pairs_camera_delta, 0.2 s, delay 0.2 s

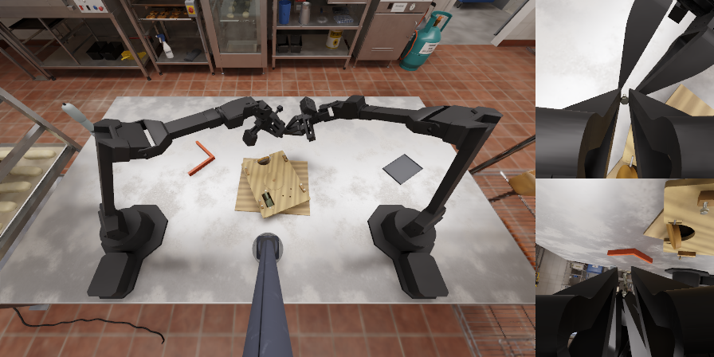R 74 -190 716, -86 26 44, 13 95 -30, 11. L 55 -192 699, 51 10 85, 57 70 -42, 6. Head 0 60. Camera 1412, 0 -50 -87

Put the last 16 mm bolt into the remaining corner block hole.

R: position x=+17 y=-1 z=-8 rotation rx=+1.5 ry=-0.1 rz=-1.7 | L: position x=-2 y=+2 z=+0 rotation rx=-0.3 ry=-0.3 rz=+0.2 grip=-6
